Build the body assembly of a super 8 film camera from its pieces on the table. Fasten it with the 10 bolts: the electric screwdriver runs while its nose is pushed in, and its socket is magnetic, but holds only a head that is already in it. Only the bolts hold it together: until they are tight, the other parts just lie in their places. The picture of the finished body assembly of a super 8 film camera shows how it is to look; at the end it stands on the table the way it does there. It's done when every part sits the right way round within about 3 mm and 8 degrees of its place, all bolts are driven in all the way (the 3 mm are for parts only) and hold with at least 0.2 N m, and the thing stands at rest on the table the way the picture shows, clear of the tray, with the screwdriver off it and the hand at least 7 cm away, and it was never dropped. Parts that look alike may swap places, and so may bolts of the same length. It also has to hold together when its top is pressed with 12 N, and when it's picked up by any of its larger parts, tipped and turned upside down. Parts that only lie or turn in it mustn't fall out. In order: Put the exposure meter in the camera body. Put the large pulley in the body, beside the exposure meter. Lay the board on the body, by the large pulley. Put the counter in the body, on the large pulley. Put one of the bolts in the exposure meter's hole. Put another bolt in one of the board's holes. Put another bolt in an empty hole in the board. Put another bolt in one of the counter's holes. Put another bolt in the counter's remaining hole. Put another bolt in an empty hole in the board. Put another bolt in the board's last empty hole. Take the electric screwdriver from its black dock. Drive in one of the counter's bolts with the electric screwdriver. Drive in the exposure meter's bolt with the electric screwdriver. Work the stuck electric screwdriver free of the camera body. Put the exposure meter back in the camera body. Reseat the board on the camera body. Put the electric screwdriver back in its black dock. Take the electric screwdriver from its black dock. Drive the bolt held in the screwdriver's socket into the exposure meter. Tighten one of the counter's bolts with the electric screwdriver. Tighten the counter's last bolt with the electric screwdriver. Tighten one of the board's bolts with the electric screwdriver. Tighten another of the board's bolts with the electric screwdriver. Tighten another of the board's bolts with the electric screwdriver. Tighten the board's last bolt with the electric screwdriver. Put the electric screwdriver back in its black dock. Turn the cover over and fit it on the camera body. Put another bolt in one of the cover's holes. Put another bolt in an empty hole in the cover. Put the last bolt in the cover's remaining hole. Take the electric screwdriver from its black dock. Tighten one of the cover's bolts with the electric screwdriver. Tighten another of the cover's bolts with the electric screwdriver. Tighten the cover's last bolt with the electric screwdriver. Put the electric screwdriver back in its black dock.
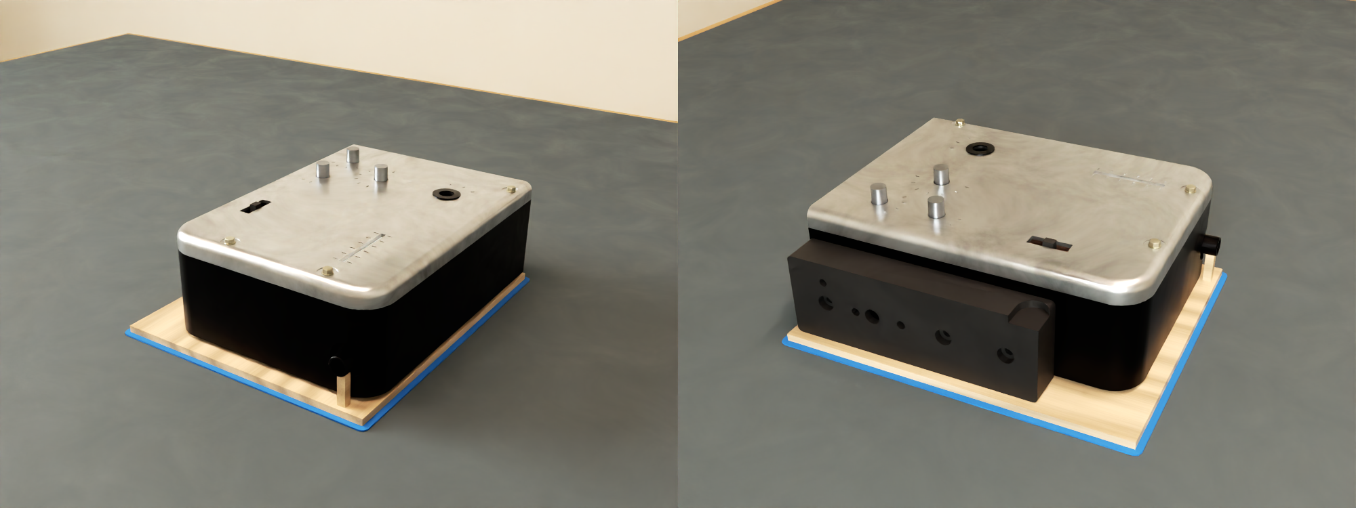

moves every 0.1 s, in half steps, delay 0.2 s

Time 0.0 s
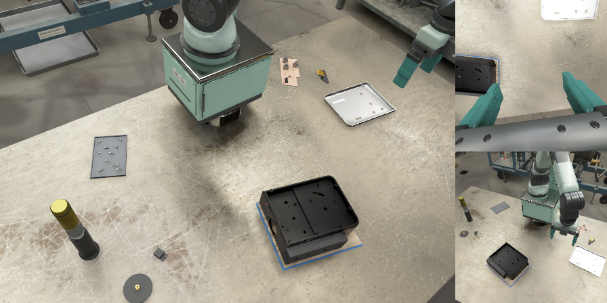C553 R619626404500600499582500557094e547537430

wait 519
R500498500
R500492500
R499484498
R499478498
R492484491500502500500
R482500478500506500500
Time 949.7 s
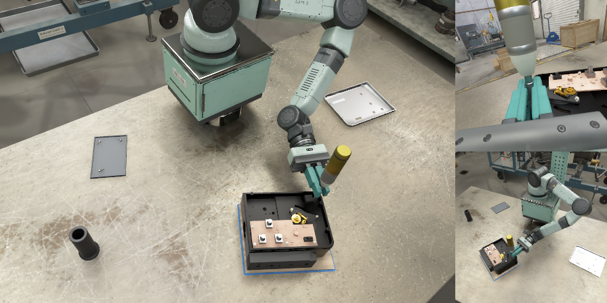C553 R572679353520505402402501480010e588623466

hold
hold
hold
hold
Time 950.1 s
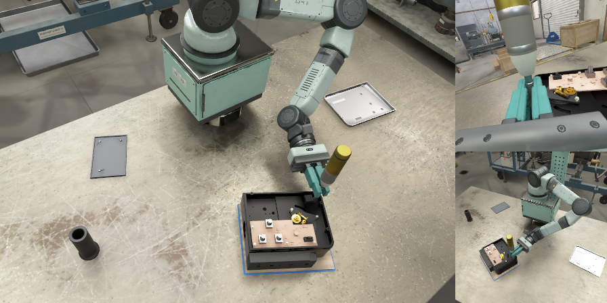C553 R572679353520505402402501480010e588623466

hold
hold
hold
hold
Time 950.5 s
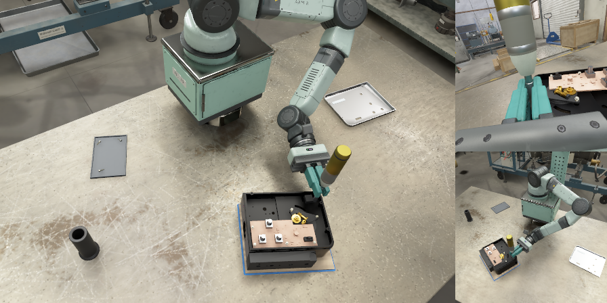C553 R572679353520505402402501480010e588623466

hold
hold
hold
hold
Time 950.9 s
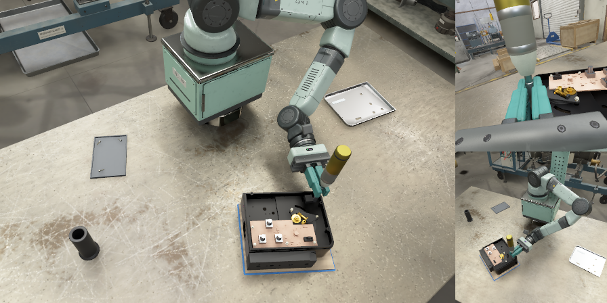C553 R572679353520505402402501480010e588623466

hold
hold
hold
hold
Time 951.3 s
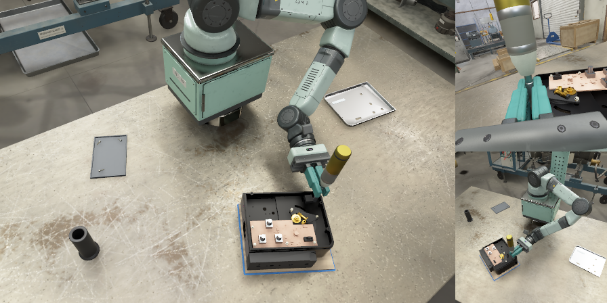C553 R572679353520505402402501480010e588623466

hold
hold
hold
hold
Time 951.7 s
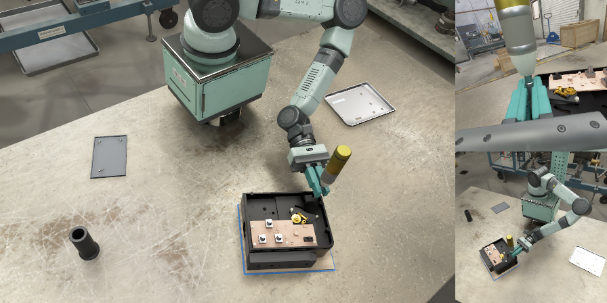C553 R572679353520505402402500480010e588623466

hold
hold
hold
hold
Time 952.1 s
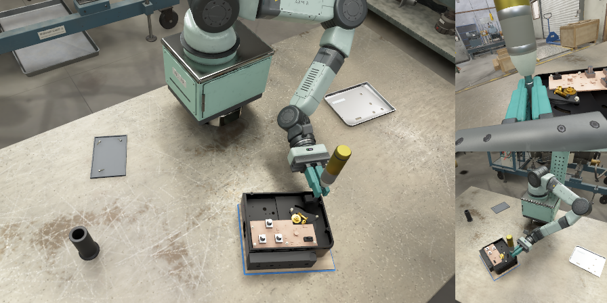C553 R572679353520505402402500480010e588623466

hold
hold
hold
hold
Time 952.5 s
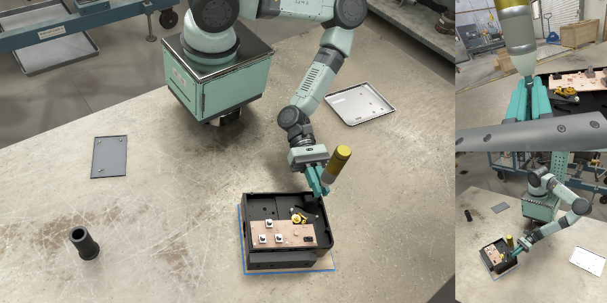C553 R572679353520505402402501480010e588623466

hold
hold
hold
hold
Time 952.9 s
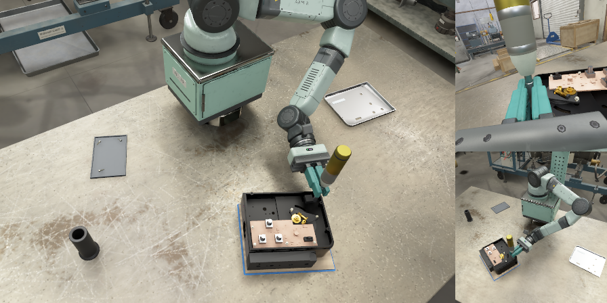C553 R572679353520505402402501480010e588623466

hold
hold
hold
hold
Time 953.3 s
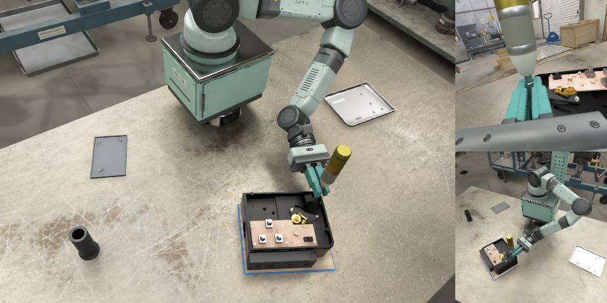C553 R572679353520505402402500480010e588623466

hold
hold
hold
hold
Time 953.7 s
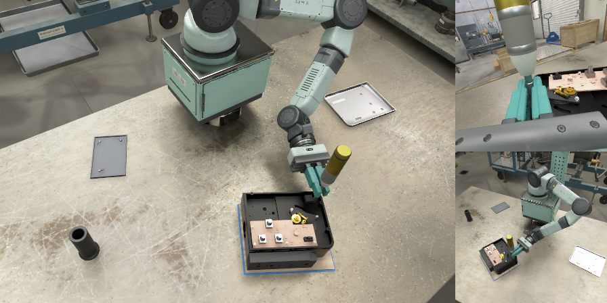C553 R572679353520505402402501480010e588623466

hold
hold
hold
hold
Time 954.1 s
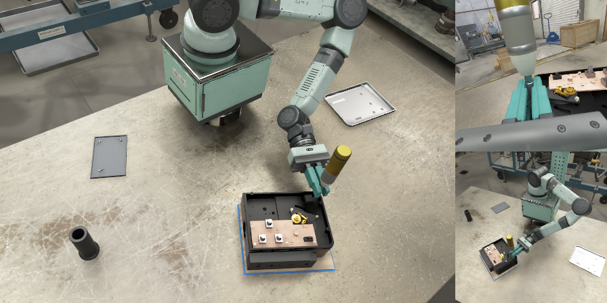C553 R572679353520505402402501480010e588623466

hold
hold
hold
hold
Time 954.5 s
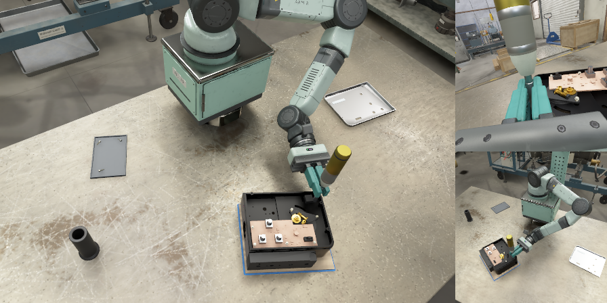C553 R572679353520505402402500480010e588623466

hold
hold
hold
hold
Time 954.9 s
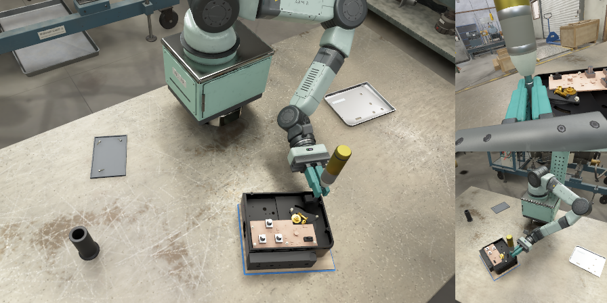C553 R572679353520505402402500480010e588623466

hold
hold
hold
hold
